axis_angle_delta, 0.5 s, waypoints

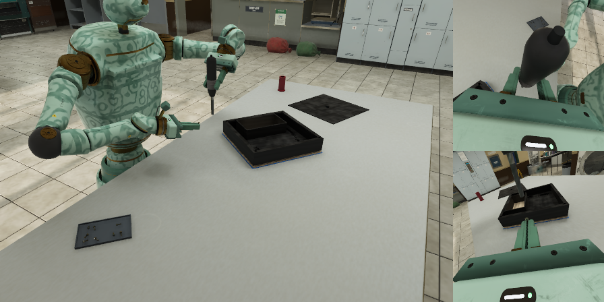R 463 -43 902, 56 80 -21, 82 -58 -1, 2. L 500 14 1051, 0 -75 -67, -100 0 0, 35. Base. Camera 1086 -910 1407, -43 75 -50, 87 49 0

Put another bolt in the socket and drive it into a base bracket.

right position: 2.9 4.6 0.6; rotation: 0.48 -0.87 0.06 0.5; gripper: 0.0
left position: 0.0 -0.1 0.1; rotation: 0.70 0.38 0.61 0.3; gripper: 0.0
base: 0.0 0.0 0.0
